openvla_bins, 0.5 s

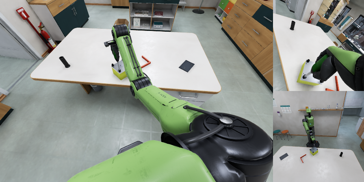R -138 -244 689, 1 55 83, -47 -73 49, 28, tips 16 24 124, 24 67 125, 6 67 125, -10 43 56. Base. Head -22 56. Camera 1435, 0 -56 -83

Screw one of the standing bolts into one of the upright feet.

128 126 125 128 128 128 34 128 128 128 128 128 128 128 128 128 128 128 128 128 128 128 128 128
